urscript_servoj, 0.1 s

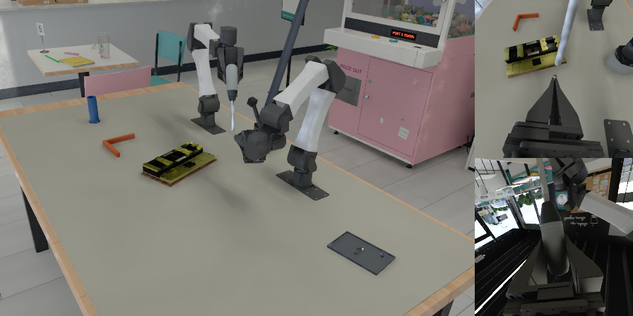R joints 78 -29 127 -6 108 1, 188 58 311, 50 87 -3, -87 50 0, 37. L joints -10 -21 140 64 31 69, 233 160 161, 12 -85 -52, -97 2 -26, 2. Camera 965 1171 723, -52 -72 -45, -82 58 3
servoj([1.3648, -0.5118, 2.2152, -0.1032, 1.8838, 0.0128]) # right
rq_move(129) # right
servoj([-0.1664, -0.3682, 2.4361, 1.1216, 0.5458, 1.2118]) # left
rq_move(249) # left

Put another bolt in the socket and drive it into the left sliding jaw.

rq_move(163) # right
servoj([-0.1247, -0.3832, 2.4503, 1.0687, 0.5430, 1.2841]) # left
rq_move(255) # left
